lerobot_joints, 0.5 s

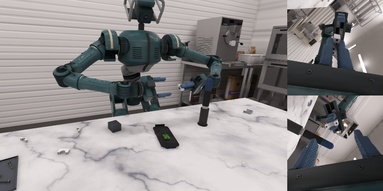R joints 47 51 -69 108 -22 36 126, 400 -20 175, 1 100 0, -71 0 70, 73. L joints 59 60 -81 107 -16 43 26, 403 78 166, -2 -99 -11, 61 -10 79, 10. Torso joints 333. Base. Camera 1050 -436 373, -86 40 -31, 41 91 4
{"right_j1.pos": 46.7, "right_j2.pos": 51.0, "right_j3.pos": -68.8, "right_j4.pos": 108.4, "right_j5.pos": -22.2, "right_j6.pos": 36.2, "right_j7.pos": 126.5, "right_grip.pos": 67, "left_j1.pos": 58.6, "left_j2.pos": 60.0, "left_j3.pos": -80.7, "left_j4.pos": 106.9, "left_j5.pos": -16.1, "left_j6.pos": 43.1, "left_j7.pos": 25.8, "left_grip.pos": 9, "t1.pos": 333.4, "forward.pos": 0.0, "left.pos": 0.0, "turn_left.pos": 0.0}

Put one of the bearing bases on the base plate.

{"right_j1.pos": 47.8, "right_j2.pos": 48.9, "right_j3.pos": -70.1, "right_j4.pos": 108.4, "right_j5.pos": -23.2, "right_j6.pos": 34.1, "right_j7.pos": 127.4, "right_grip.pos": 45, "left_j1.pos": 54.8, "left_j2.pos": 57.2, "left_j3.pos": -78.7, "left_j4.pos": 107.2, "left_j5.pos": -9.4, "left_j6.pos": 41.3, "left_j7.pos": 26.4, "left_grip.pos": 0, "t1.pos": 333.4, "forward.pos": -0.1, "left.pos": 0.0, "turn_left.pos": 0.0}
